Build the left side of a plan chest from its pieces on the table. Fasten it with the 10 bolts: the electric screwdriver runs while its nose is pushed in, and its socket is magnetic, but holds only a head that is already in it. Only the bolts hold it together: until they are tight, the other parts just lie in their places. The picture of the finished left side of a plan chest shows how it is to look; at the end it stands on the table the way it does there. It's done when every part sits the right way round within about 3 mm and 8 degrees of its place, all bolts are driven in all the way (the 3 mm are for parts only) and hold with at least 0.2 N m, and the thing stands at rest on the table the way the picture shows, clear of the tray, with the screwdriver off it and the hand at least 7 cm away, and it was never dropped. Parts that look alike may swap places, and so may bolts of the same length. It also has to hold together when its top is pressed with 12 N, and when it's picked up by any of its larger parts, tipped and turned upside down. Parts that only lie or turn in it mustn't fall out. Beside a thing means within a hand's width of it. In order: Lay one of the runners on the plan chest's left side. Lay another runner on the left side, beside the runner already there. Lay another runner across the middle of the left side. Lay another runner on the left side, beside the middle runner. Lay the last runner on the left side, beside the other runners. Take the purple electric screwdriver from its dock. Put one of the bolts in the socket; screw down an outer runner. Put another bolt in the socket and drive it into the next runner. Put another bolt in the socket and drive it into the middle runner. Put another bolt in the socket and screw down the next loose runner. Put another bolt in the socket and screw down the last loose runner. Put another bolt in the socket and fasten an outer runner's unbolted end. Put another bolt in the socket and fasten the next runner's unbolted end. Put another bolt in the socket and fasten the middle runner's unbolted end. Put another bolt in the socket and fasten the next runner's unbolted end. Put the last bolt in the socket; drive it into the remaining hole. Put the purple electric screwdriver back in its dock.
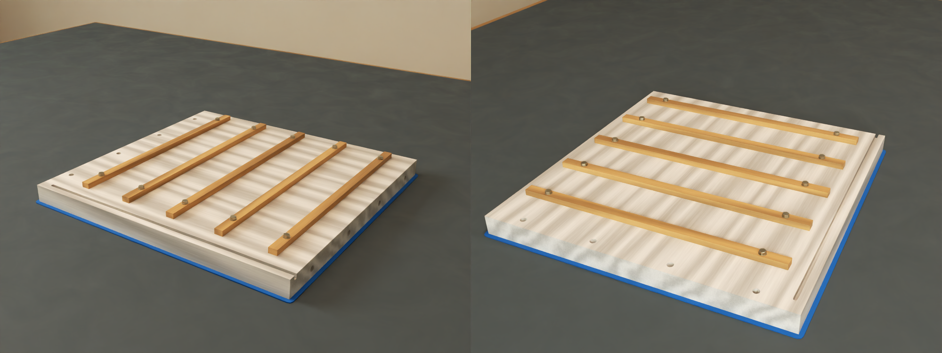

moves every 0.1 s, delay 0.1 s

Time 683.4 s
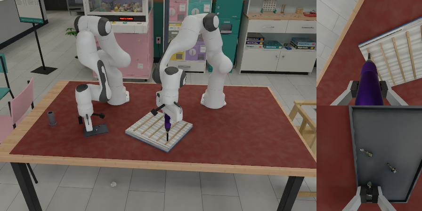C531 R386741586500600500534500406009e401592633 L509698546496600498447500585035e557591642

L500500500
hold
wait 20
R500500500500500500497
hold
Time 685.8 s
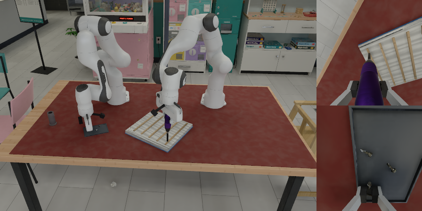C531 R386741586500600500534500406009e401592633 L509699546496600498447500585035e557591641

hold
R500500500500500500497
hold
hold
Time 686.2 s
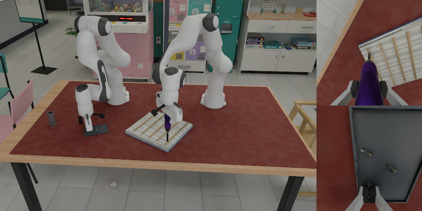C531 R386741586500600500534500406001e401592633 L509699546496600498447500585035e557591641

R500500500500500500509
hold
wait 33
R500500500500500500490
R500496500 L500501500
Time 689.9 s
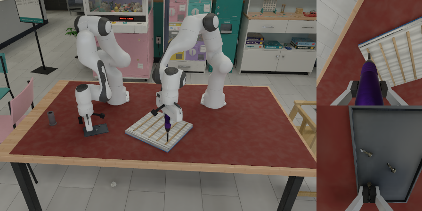C531 R386741586500600500534500406002e401592633 L509699546496600498447500585035e557591641

R500492500 L500503500
R501485499500500499500 L500504500
R504479499501500497500 L500505500
R510476498503500492500 L499505500
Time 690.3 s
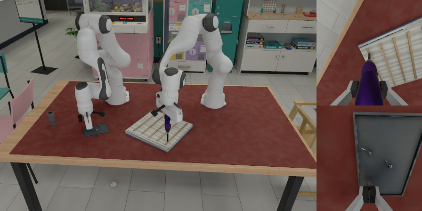C531 R386736586501600500534500406001e402590636 L509699546497600498447500585035e557592641

R518477497506500486500 L499505501
R528480496509500478500 L500505501
R537484495511500472500 L500505501
R542487494512500468500 L500505500
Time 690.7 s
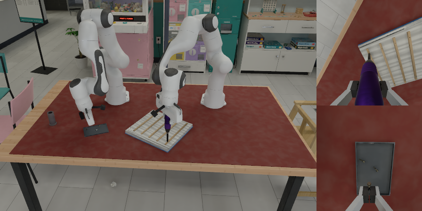C531 R395727585524597509534501406001e403585645 L509700546497600498447499585035e556592641

R544488494513500467500
R544488494513500466500e474516482 L500505501
R543488494512500466500
R542487494512500465500
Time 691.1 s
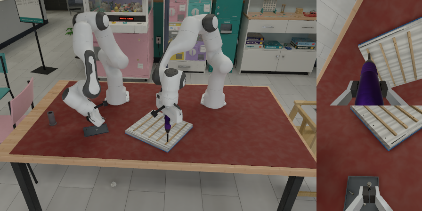C531 R414722582564573525535502406001e397588641 L509700546497600499447499585035e556592641

R542487494512500466500
R537489494512501469500 L500505501
R531491493510501473500
R522493495507500480500 L500505500
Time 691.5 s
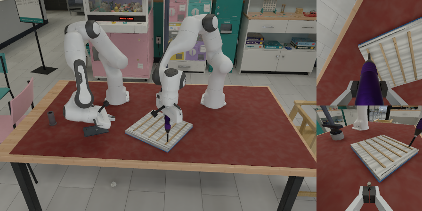C531 R430717580588533534536501407001e385599631 L509700546497600498447500585035e556592641

R514495497505500487500
R507497498503501493500 L499505500
L499505501
hold
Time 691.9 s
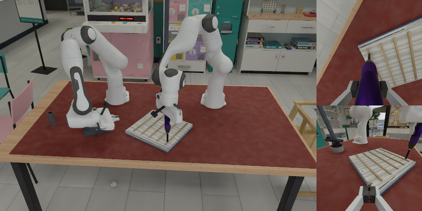C531 R436715578592516535536500407001e380607626 L509700546497600499447499585035e556592640

L500505501
hold
hold
L500505501
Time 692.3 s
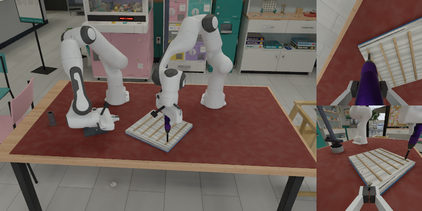C531 R435715578592516535536500407001e380607626 L509700546497600499447499585035e556592641

hold
hold
L500505500
hold
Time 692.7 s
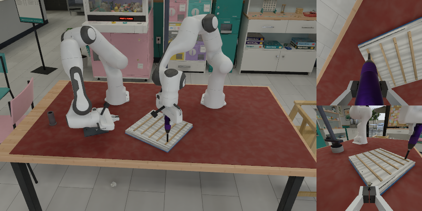C531 R435715579592516535536500407001e380607626 L509701546497600499447499585035e556592641

hold
L500505501
hold
L500505501
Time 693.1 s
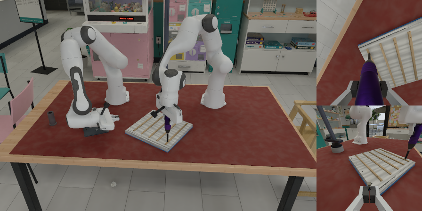C531 R435715579592516535536500407001e380607626 L509701546497600499447499585035e556593640

hold
L500505501
hold
L500505501
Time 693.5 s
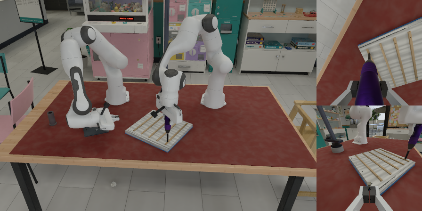C531 R435715578592516535536500407001e380607626 L509701546497600498447499585035e556592640

hold
L500505501
hold
hold
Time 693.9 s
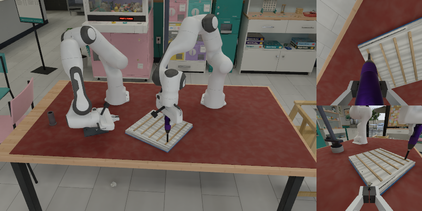C531 R435715579592516535536500407001e380607626 L509701546496600498446499584035e556592641

L500505501
hold
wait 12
L500503501
L500499501
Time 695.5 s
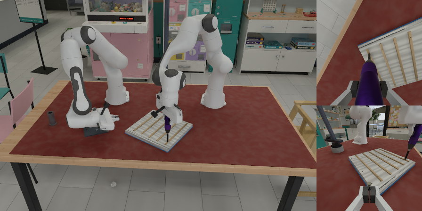C531 R435715579592516535536500407001e380607626 L509701546496600498447500585035e556592641

L500493501e501498504
L499487502
L493478504
L484472507
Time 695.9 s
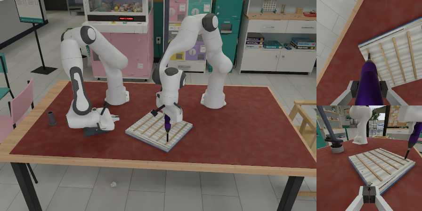C531 R435715579592516535536500407001e380607626 L509698547496600498447500585035e557591642

L473473512
L465477516
L458479519
L454479521e490503509
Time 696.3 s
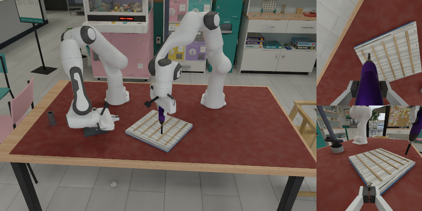C531 R435715578592516535536500407001e380607626 L499688551496600498447500584035e559589645

L452479521
L451479522
L452479522
L453480523
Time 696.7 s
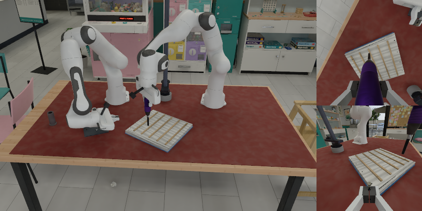C531 R436715578592516535536500407001e380607626 L479679560497600498446500584035e554591648

L453481522e482511506
L451481521
L451483520500500501500
L453486520
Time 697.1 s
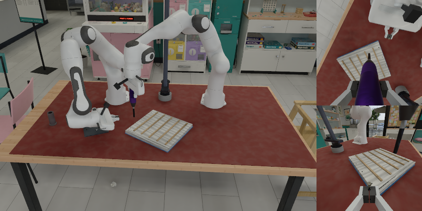C531 R435715579592516535536500407001e380607626 L458671570497600498447500585035e547596650

L458493519
L466501515
L477508509
L486510504
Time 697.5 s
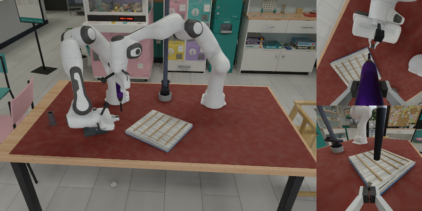C531 R436715579592516535536500407001e380607626 L440668578496600498447500585035e538604650

L494509501
L498506499
L500502500
hold
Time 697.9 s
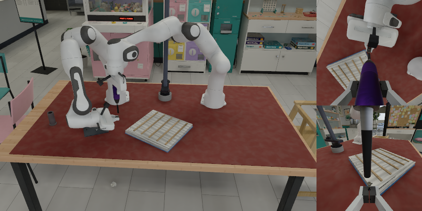C531 R435715579592516535536500407001e380607626 L436672579496600498447499585035e536607649

L500499500
hold
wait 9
L500501500
L500505498
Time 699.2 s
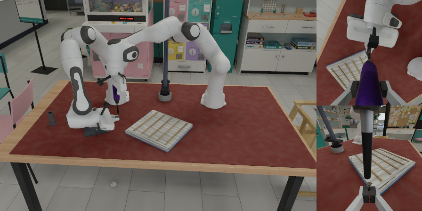C531 R435715578592516535536500407001e380607626 L436672579496600498447499585035e536607649

L501507498
L501506499
L500503500499500500500
L499502500
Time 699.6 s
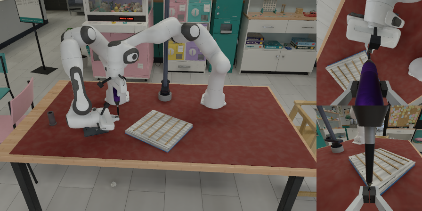C531 R435715579592516535536500407001e380607626 L436675578496600498447499585035e535608649

L499502500
L500502500e497503502
hold
hold
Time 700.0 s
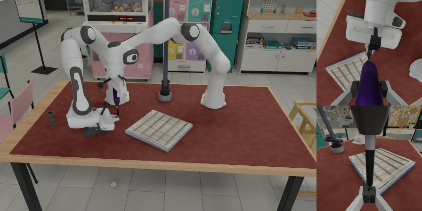C531 R435715578592516535536500407001e380607626 L436676578496600498447500585035e535608649

hold
R500499500
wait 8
L500500500500501500500
L500500502500507500500
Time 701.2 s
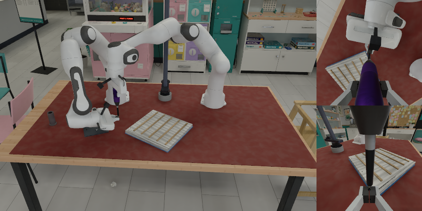C531 R436715579592516535536500407001e380607626 L436676578496600497447500585035e535608650

L500500503500515500500
L500500502500518500500
L499500501501518500500
L500499499502518500500
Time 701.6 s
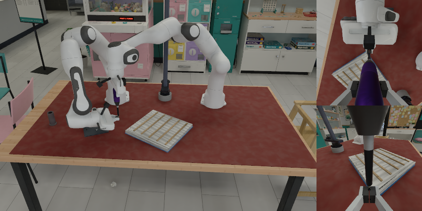C531 R436715579592516535536500407001e380607626 L436676579496600497466501594035e535607649

L500500498502518500500
L501500498501518500500
L501500500500518500500
L501498500500518500500
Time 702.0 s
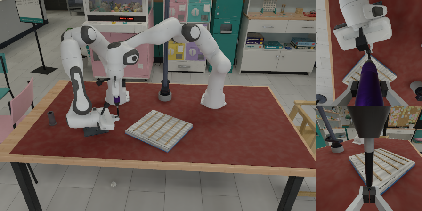C531 R436715579592516535536500407001e380607626 L436676578495600500494500600035e536608647

L500499500501518500500
L500499499501518500500
L500499499501518500500
L500499500500517500500e498502499
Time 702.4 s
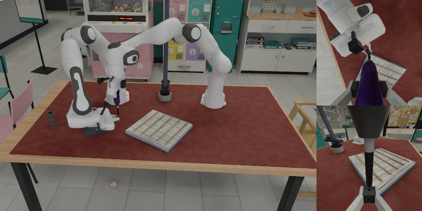C531 R436715579592516535536500407001e380607626 L436676578495600501521500598035e537607645

L500499500501517500500
L499499500500518499500
L499499500500518500500
L500499500500518500500
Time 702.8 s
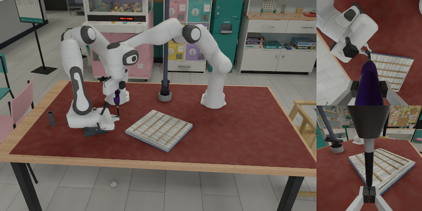C531 R436715579592516535536500407001e380607626 L436676578497600502547500588035e536608644

L500499500501517500500
L500500499501507500500
L500501500500497500500
L500500500500495500500
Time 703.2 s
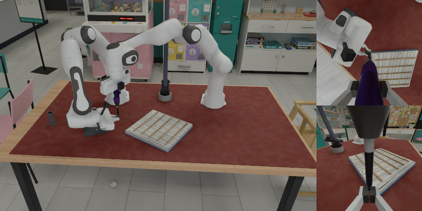C531 R435715579592516535536500407001e380607626 L436676578497600503561499579035e536609643

hold
hold
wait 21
R500500500500500500514
R500500500500500500508
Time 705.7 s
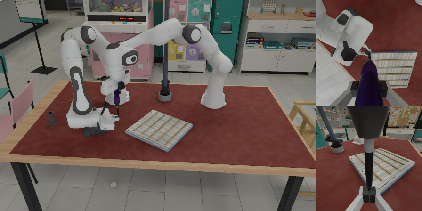C531 R436715579592516535536500407001e380607626 L436676578497600503558499581035e536609643

hold
L500499500
hold
hold
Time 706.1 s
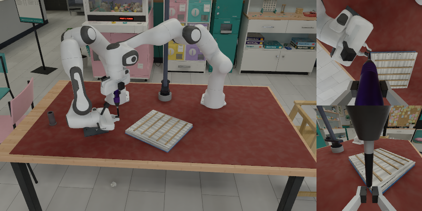C531 R436715579592516535536500407009e380607626 L436677578497600503558499581035e536609643

hold
R497499498
R493499497 L501499500
R487499495497499500500 L506500498
R483499495494499500500 L513502494500501500500
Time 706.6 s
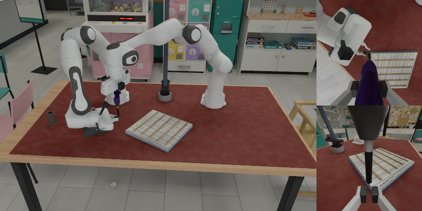C531 R433715578592516535536500407009e380607626 L436677578497600503558499581035e537608643

R482500495487498500500 L524503489
R483501498481496499500e495496508 L533505486500501500500
R487502500474494499500 L543507483500501500500
R490504502470492500500 L549509482500501500500e522479503
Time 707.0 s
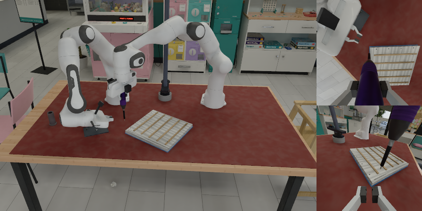C531 R426715576591523535540479411009e378607628 L447679573496600503560500580035e541603643

R493504503468490500500 L552509480500501500500
R493504503468489500500 L550510482501502500500
R493504503469488501500 L551510481
R492504502469487501500 L551509481500501500500
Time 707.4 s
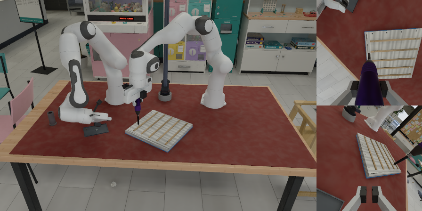C531 R423717577586539533551441438009e379602633 L469684565496600503562500579035e551595643

R491504502469486501500 L549509480500502500500
R492504502470484501500 L546511480
R493504503471483502500e505490511 L539513484500501499500e507497497
R493504503472482502500 L530514489
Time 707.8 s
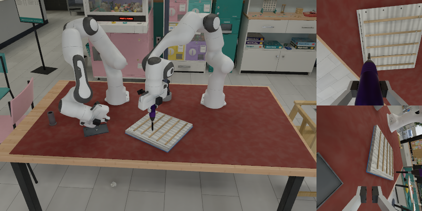C531 R419719578578555530561422483009e382597637 L490689556496600503563500577035e559590641

R492504503473481502500 L518514495500501499500
R492504503473480503500 L511512496
R491504503474479503500 L503508499
R492504503475477503500 L501504499
